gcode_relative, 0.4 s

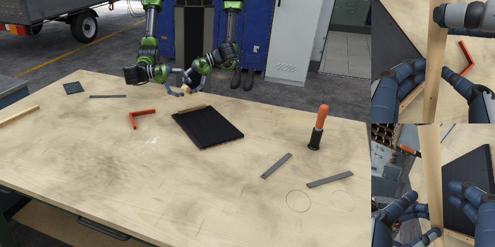R 690 -11 204, 25 87 -43, 43 -49 -75, 46, tips 0 -32 146, 12 31 146, -12 31 147. L 629 5 169, 44 -47 -76, -27 -88 39, 17, tips 0 18 145, 12 -16 146, -12 -16 147. Base. Camera 1880 69 764, -85 -5 -53, -6 100 0

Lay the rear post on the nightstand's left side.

T1 G91 G1 X-9.7 Y-31.5 Z15.9 A0.0 B0.0 C0.0 S46.8
T2 G91 G1 X0.0 Y0.0 Z0.0 A0.0 B0.0 C0.0 S2.3
T2 M100 (middle) 0.0 1.2 -0.5
